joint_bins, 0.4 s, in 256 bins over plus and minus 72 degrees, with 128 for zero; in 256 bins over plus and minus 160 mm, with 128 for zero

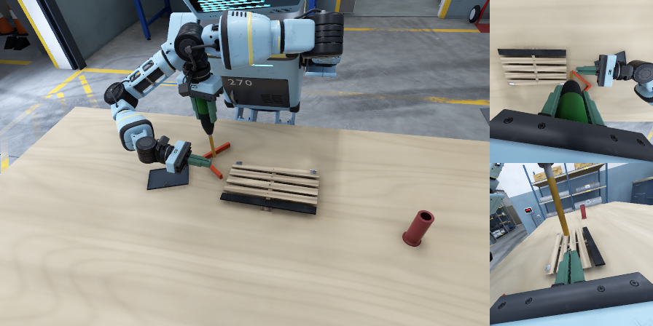R joints 79 54 -68 106 146 -42 91, 460 -88 104, -2 99 -16, 100 2 0, 2. L joints 150 2 -96 81 120 -91 64, 459 -58 295, 1 0 -100, -23 -97 0, 37. Torso joints 352. Base. Camera 1079 236 767, -68 -21 -70, -23 97 -7

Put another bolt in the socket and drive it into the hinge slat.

124 126 131 129 124 131 132 0 127 126 128 126 128 128 128 0 129 128 128 128
